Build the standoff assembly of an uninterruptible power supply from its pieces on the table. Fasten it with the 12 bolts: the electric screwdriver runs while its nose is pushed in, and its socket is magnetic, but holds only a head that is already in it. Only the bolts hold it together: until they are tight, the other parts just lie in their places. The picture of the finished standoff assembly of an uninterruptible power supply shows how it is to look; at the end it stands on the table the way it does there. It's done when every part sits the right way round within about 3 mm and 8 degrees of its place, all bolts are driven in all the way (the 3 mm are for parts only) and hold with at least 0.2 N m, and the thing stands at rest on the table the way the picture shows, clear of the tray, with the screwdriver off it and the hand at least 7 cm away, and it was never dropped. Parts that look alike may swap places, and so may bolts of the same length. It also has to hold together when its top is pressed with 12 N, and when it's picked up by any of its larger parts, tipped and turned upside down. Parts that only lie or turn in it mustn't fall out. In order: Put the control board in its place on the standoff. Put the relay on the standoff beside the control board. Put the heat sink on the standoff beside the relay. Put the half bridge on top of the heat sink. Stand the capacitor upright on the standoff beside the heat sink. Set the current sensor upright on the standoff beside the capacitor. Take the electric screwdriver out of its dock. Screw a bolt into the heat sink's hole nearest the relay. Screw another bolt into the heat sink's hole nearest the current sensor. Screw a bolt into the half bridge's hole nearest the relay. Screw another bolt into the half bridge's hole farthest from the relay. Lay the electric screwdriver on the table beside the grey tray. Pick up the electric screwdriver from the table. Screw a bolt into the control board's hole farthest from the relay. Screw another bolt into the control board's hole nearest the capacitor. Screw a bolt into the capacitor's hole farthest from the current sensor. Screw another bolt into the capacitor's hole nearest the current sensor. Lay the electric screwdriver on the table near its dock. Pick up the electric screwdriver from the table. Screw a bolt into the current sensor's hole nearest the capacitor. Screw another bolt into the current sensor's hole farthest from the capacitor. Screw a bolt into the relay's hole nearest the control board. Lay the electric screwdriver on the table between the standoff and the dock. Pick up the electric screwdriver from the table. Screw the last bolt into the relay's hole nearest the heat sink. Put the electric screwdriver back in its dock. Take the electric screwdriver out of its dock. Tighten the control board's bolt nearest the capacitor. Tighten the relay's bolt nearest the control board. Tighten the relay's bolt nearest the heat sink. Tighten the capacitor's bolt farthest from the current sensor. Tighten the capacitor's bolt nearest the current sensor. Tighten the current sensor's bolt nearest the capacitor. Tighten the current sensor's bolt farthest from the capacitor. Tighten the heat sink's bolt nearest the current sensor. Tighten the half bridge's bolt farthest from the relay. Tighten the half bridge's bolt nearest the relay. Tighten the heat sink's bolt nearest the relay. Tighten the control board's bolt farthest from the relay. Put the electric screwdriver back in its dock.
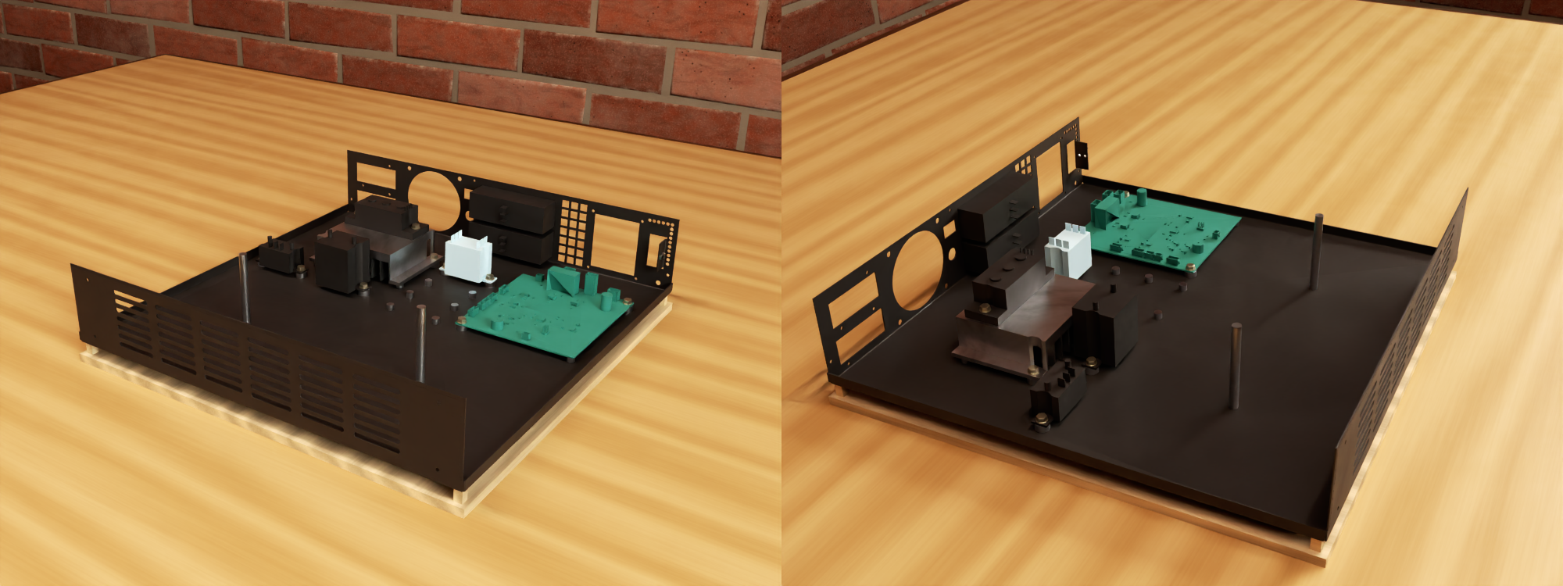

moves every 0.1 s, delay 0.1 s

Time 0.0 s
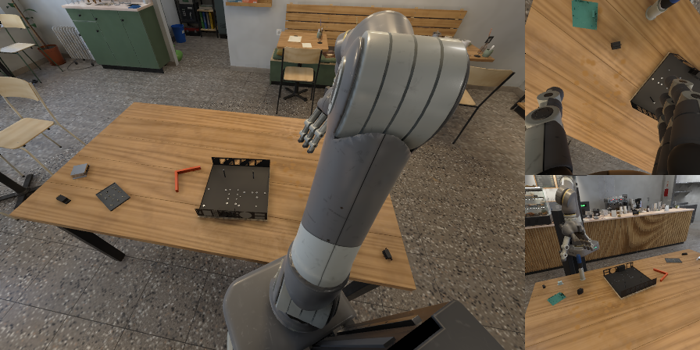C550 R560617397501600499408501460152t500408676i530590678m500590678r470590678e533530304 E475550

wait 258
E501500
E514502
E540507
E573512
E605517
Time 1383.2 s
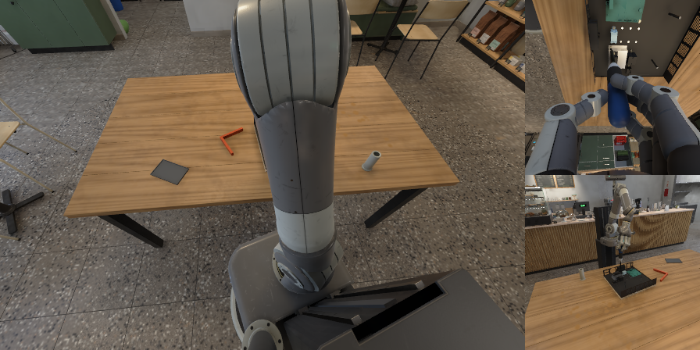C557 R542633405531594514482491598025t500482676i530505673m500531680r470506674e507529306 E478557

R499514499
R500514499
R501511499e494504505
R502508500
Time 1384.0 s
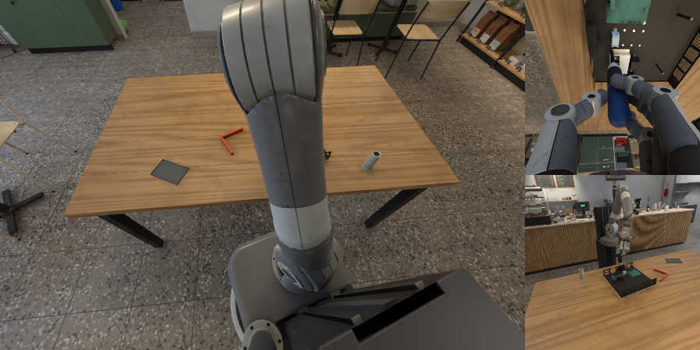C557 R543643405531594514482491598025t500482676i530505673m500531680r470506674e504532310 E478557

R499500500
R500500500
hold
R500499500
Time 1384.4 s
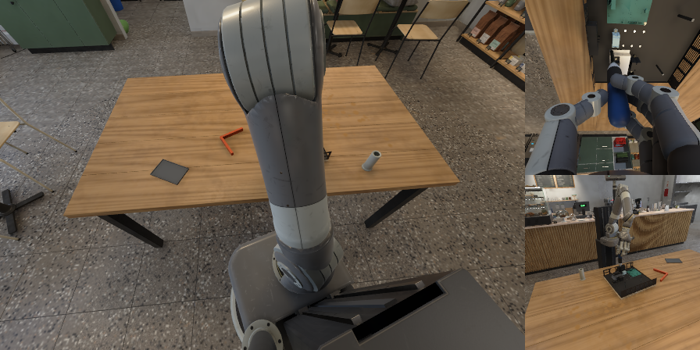C557 R543643405531594514482492598025t500482676i530505673m500531680r470506674e504532311 E478557

hold
hold
hold
hold
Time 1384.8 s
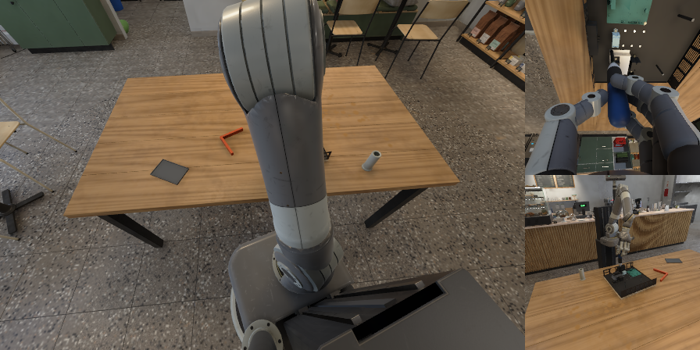C557 R543643405531594514482492598025t500482676i530505673m500531680r470506674e504532311 E478557

hold
hold
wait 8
R500500500
R500501499
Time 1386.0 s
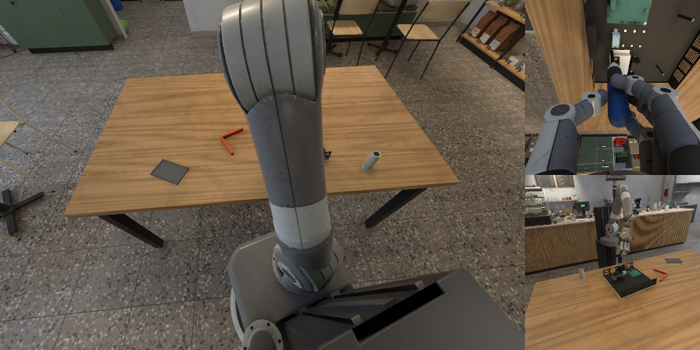C557 R543643405531594514482492598025t500482676i530505673m500531680r470506674e504532311 E478557

hold
R500502499
R500502500
R500502500
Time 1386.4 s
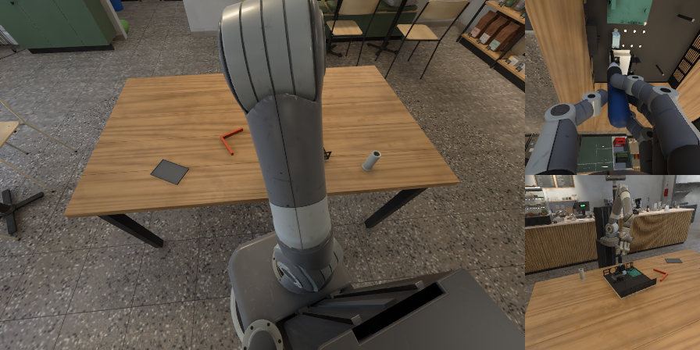C557 R543644405531594514481491598025t500482676i530505673m500531680r470506674e504532311 E478557

R500503500
hold
hold
hold
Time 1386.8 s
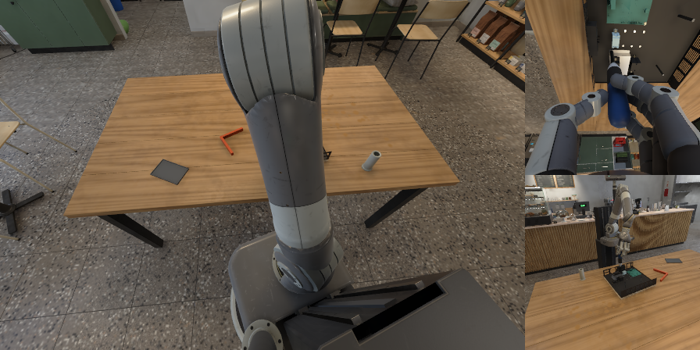C557 R543644405531594514481491598025t500482676i530505673m500531680r470506674e503532311 E478557

R500503500
hold
hold
hold
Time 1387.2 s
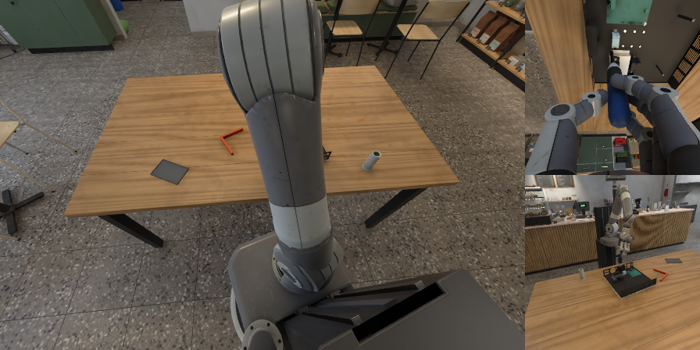C557 R543644405531594514481491598025t500482675i530505673m500531680r470506674e503532311 E478557

hold
hold
hold
R500503500
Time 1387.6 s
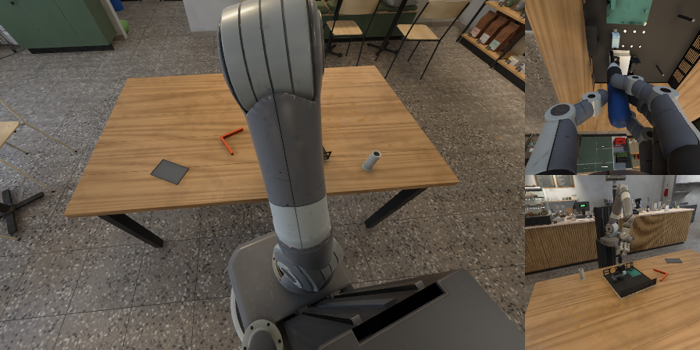C557 R543644405531594514481491598025t500482675i530505673m500531680r470506674e503532311 E478557

hold
R500503500
R501503499
hold
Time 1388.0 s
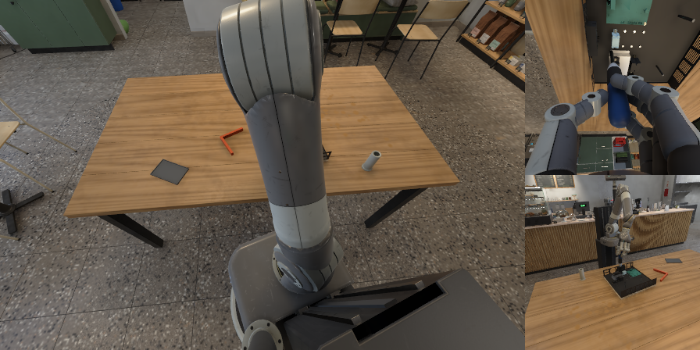C557 R543644406531594514481491598025t500482675i530505673m500531680r470506674e503532311 E478557

hold
R500503500
hold
hold
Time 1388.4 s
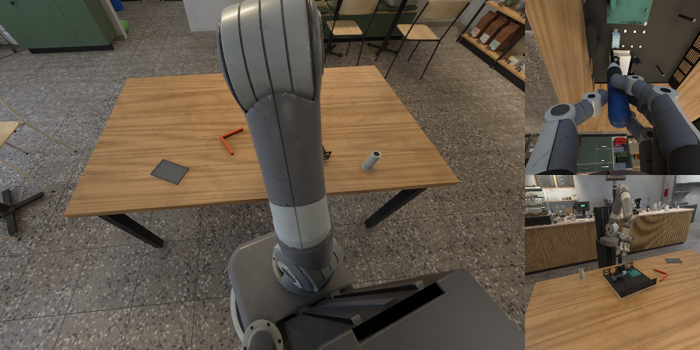C557 R543644405531594514481491598025t500482675i530505673m500531680r470506674e503532311 E478557

hold
hold
R500503499
hold
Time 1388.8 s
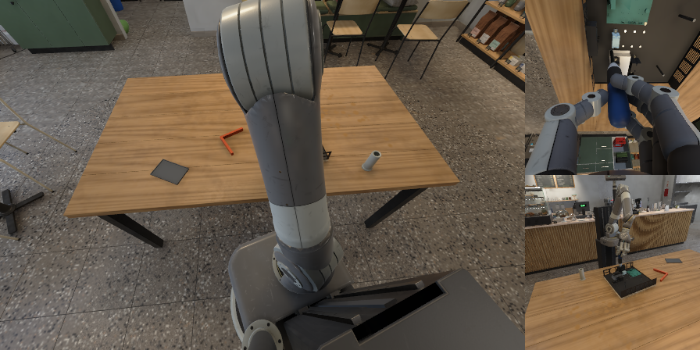C557 R543645405531594514481491598025t500482675i530505673m500531680r470506674e503532312 E478557

R500503500
hold
hold
hold
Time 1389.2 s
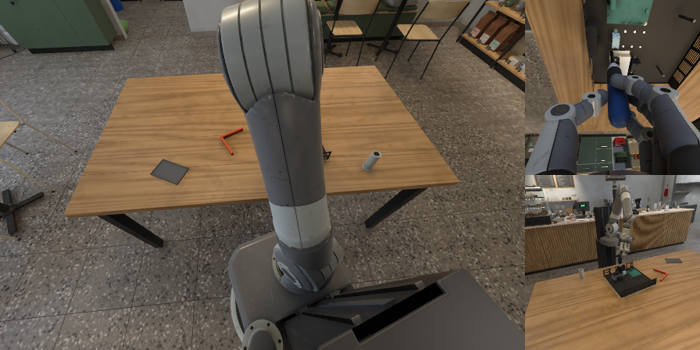C557 R543645405531594515481491598025t500482675i530505673m500531680r470506674e503532312 E478557

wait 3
R500504500
hold
hold
R501503499
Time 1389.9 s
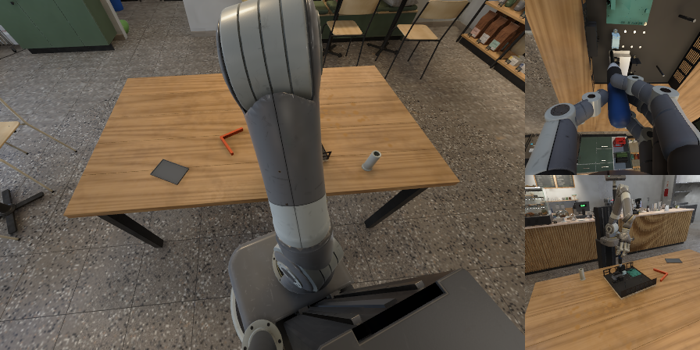C557 R543645405531594514481491598025t500482675i530505673m500531680r470506674e503532312 E478557

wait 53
R500502500
R500501500
R500498500
R499494500
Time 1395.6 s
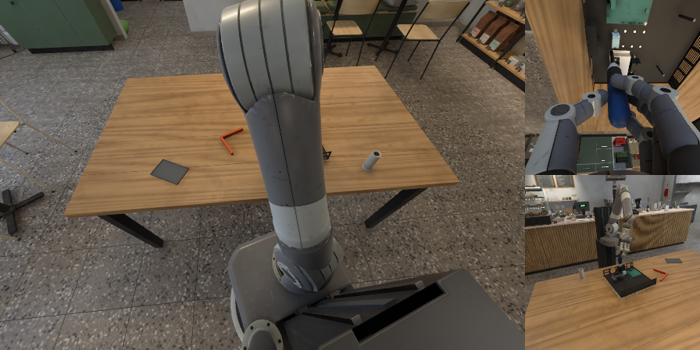C557 R543644405531594514481491598025t500482675i530505673m500531680r470506674e503532312 E478557

R499488500
R498479500m500467488
R498472500
R499468500
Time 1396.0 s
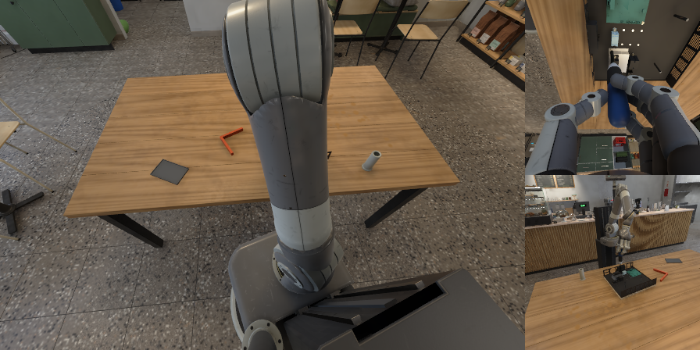C557 R542638405531594514481491598025t500482676i530505673m500531680r470506674e505531309 E478557

R499464500
R499463499
R497466498
R491473497
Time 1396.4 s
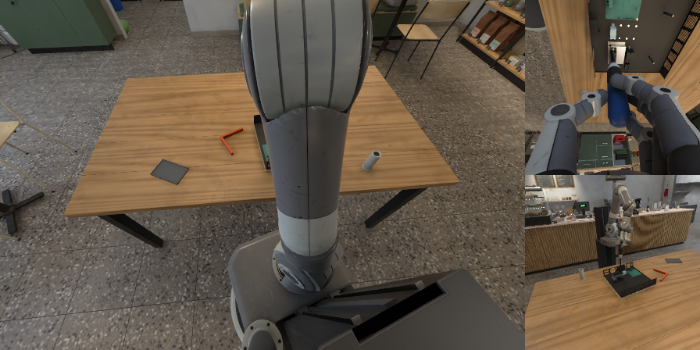C557 R541623405531594514481491598025t500482676i530505673m500531680r470506674e510528303 E478557

R482485495
R472497492499500501500
R463509490
R457517489
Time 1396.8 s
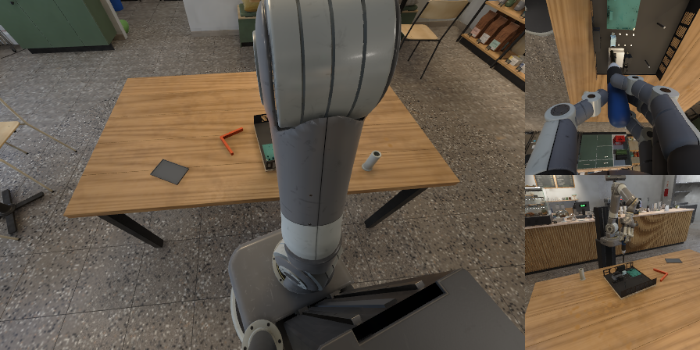C557 R530619402530594514481492598025t500482676i530505673m500531680r470506674e512527298 E478557

R454521488500499501500
R455522488
R464524489499500501500e483503502
R472525492499500501500
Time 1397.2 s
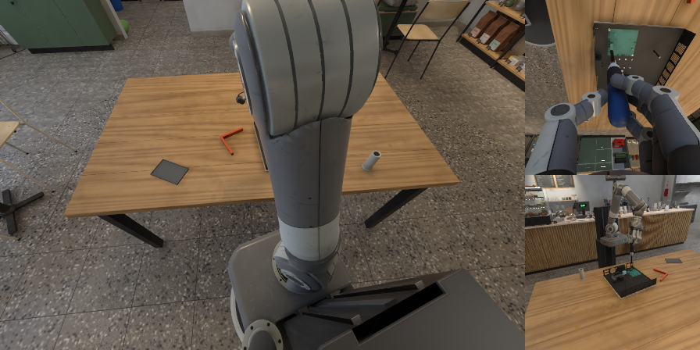C557 R512628397529595514481492598025t500482676i530505673m500531680r470506674e508527297 E478557

R483523495
R491518497
R497513498
R499507499
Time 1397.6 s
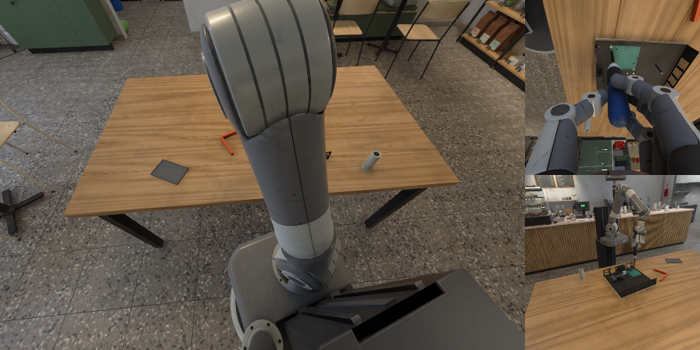C557 R506638395529595513481492598025t500482676i530505673m500531680r470506674e502529299 E478557

hold
hold
hold
hold
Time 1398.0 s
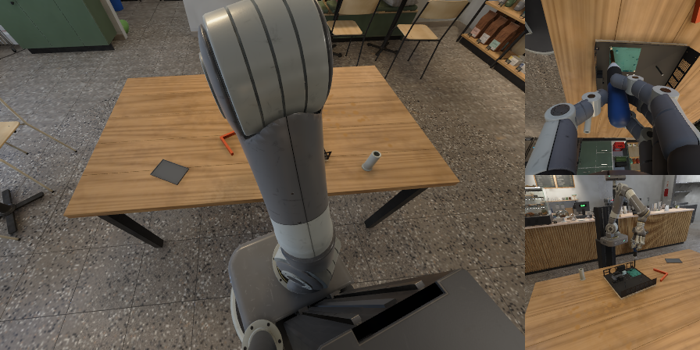C557 R506639395529595513481492598025t500482676i530505673m500531680r470506674e501529300 E478557

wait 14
Rt500520491
R500502499
R499504498
R499506498
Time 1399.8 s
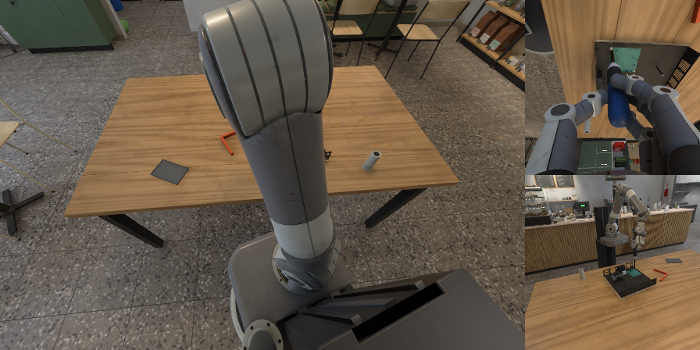C557 R506639395529595513481492598025t500482676i530505673m500531680r470506674e501529300 E478557

R499507499
R500506500
R500504500
R500502500
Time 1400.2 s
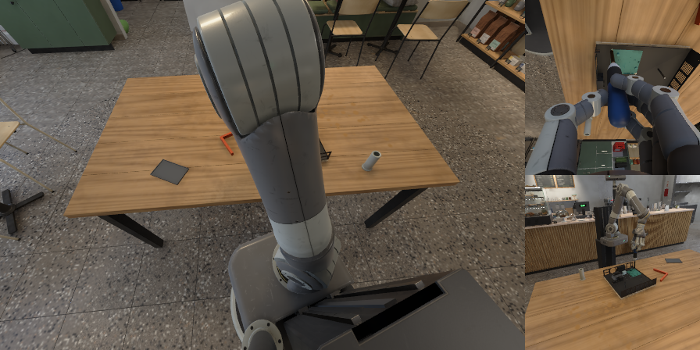C557 R505643395529595513481492598025t500482676i530505673m500531680r470506674e500530301 E478557

hold
hold
hold
hold
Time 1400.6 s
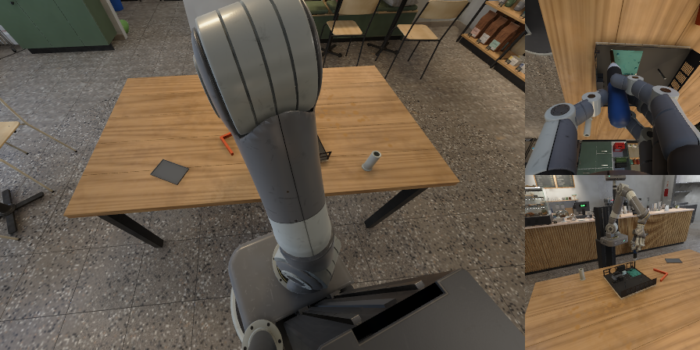C557 R505643395529595513481492598025t500482676i530505673m500531680r470506674e499530301 E478557

hold
hold
hold
hold
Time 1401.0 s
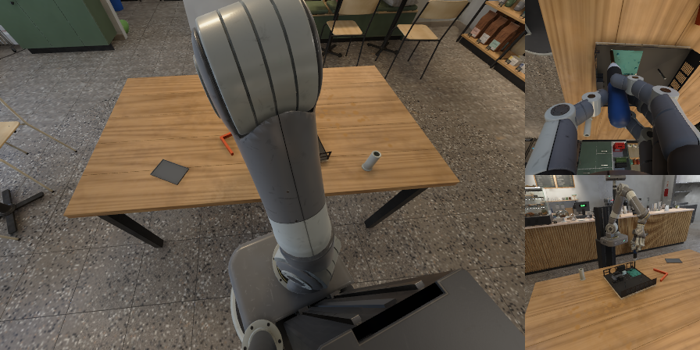C557 R505643395529595513481492598025t500482676i530505673m500531680r470506674e499530301 E478557

hold
hold
hold
hold
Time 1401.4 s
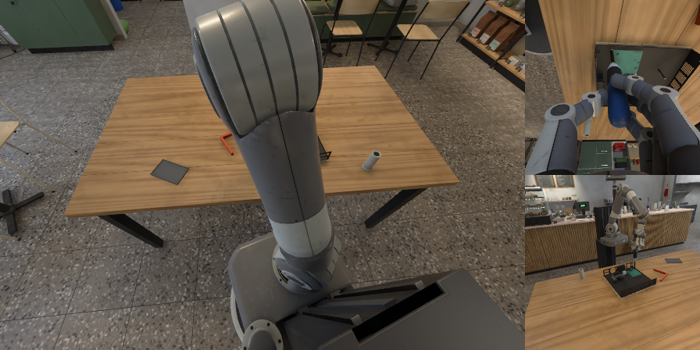C557 R505643395529595513481492598025t500482676i530505673m500531680r470506674e499530301 E478557

hold
hold
hold
hold
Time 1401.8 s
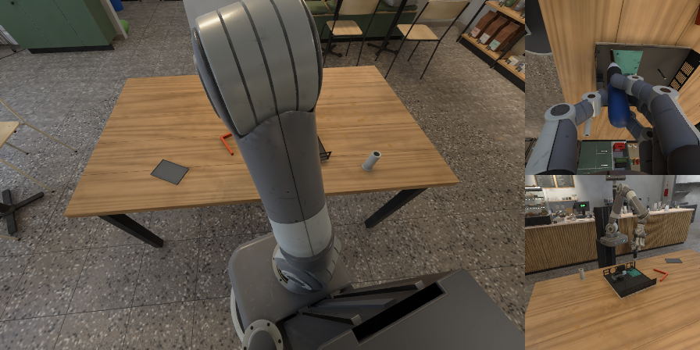C557 R505643395529595513481492598025t500482676i530505673m500531680r470506674e499530301 E478557

hold
R500497501
R500496501
hold
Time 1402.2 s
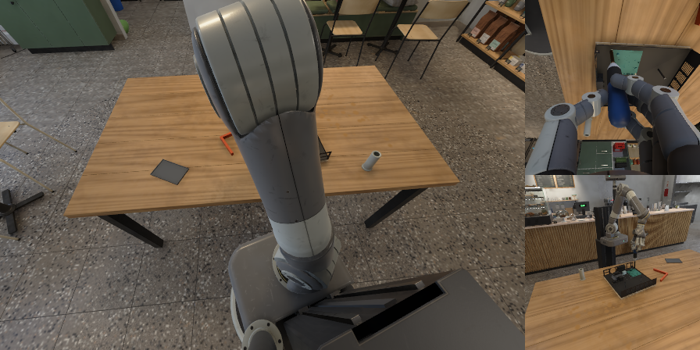C557 R505643395529595513481492598025t500482676i530505673m500531680r470506674e500530301 E478557

R500499500
R500500500
R500501500
R500501499
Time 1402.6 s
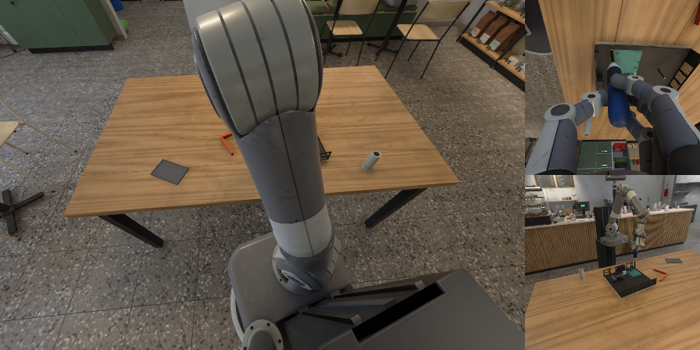C557 R505643395529595513481492598025t500482676i530505673m500531680r470506674e499530301 E478557

hold
R500500500
hold
hold
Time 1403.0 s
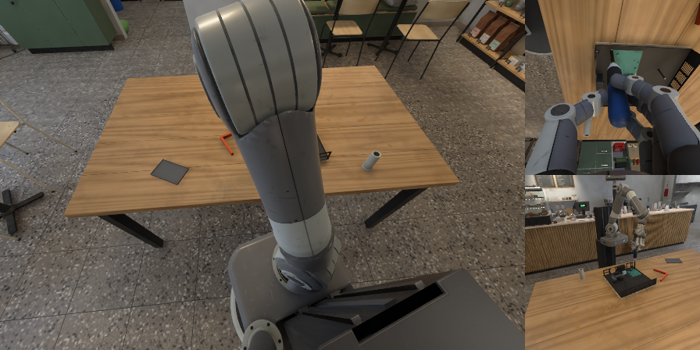C557 R505643395529595513481492598025t500482675i530505673m500531680r470506674e499530301 E478557

hold
hold
hold
hold
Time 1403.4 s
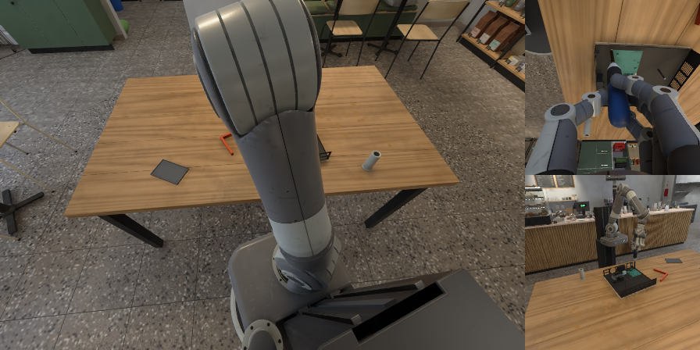C557 R505643395529595513481492598025t500482675i530505673m500531680r470506674e499530301 E478557

hold
hold
hold
hold
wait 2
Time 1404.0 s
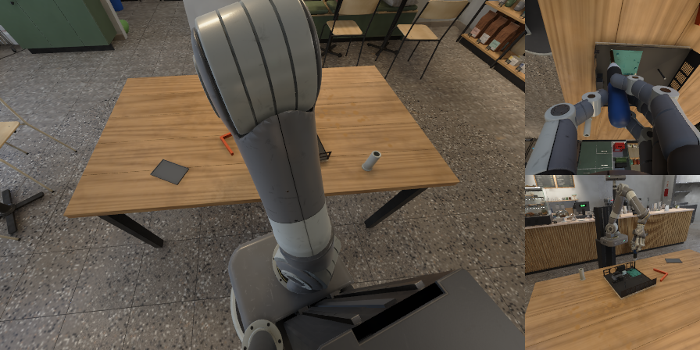C557 R505643395529595513481492598025t500482675i530505673m500531680r470506674e499530301 E478557

hold
hold
R500501500
hold
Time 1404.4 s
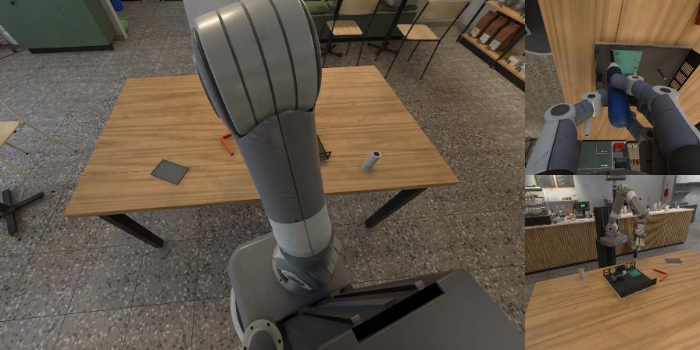C557 R505643395529595513481492598025t500482675i530505673m500531680r470506674e499530301 E478557

R500502500
hold
R500503500
hold
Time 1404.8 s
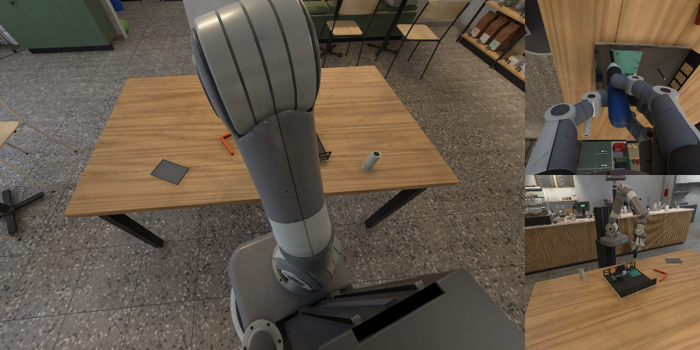C557 R505644395529595513481492598025t500483675i530505673m500531680r470506674e499530301 E478557

hold
R501503500
hold
hold
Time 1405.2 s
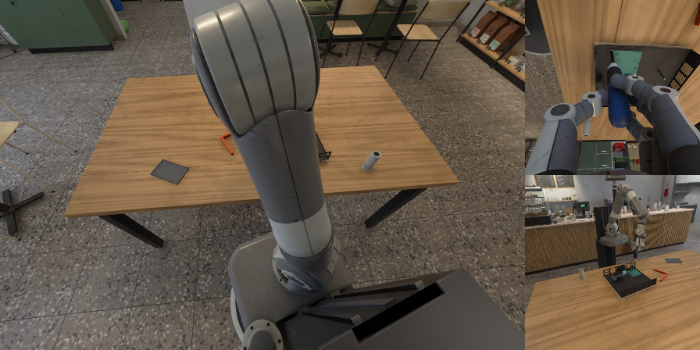C557 R505644395529595514481492598025t500483675i530505673m500531680r470506674e499530302 E478557

hold
R500502499
hold
R500502500
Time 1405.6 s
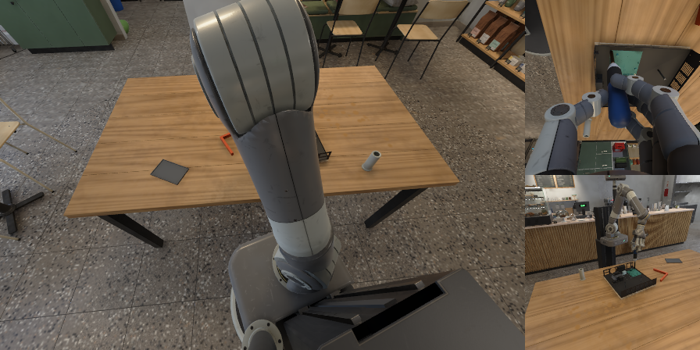C557 R505644395529595514481492598025t500483675i530505673m500531680r470506674e499530302 E478557

hold
hold
R501503499
hold
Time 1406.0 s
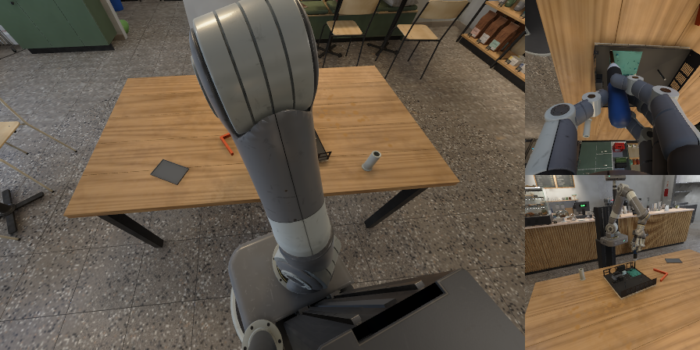C557 R505644395529595514481492598025t500483675i530505673m500531680r470506674e499530302 E478557

hold
hold
hold
hold
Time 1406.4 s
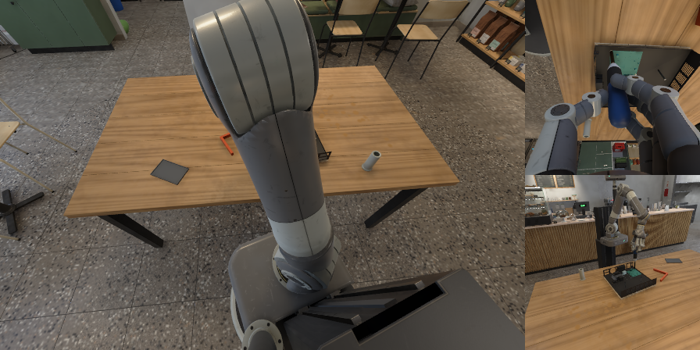C557 R505645395529595514481492598025t500483675i530505673m500531680r470506674e499530302 E478557

hold
hold
R500503500
hold
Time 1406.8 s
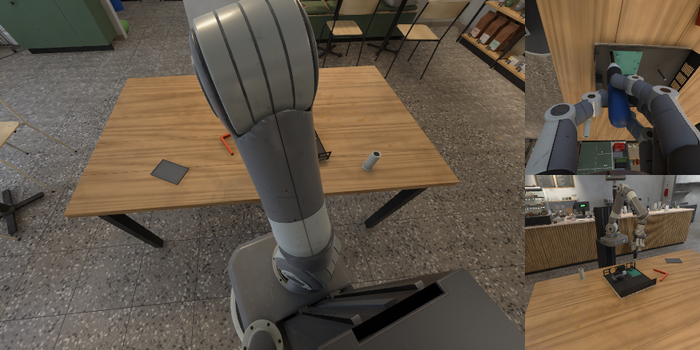C557 R505645395528595514481492598025t500483675i530505673m500531680r470506674e499530302 E478557

hold
hold
hold
R500503499
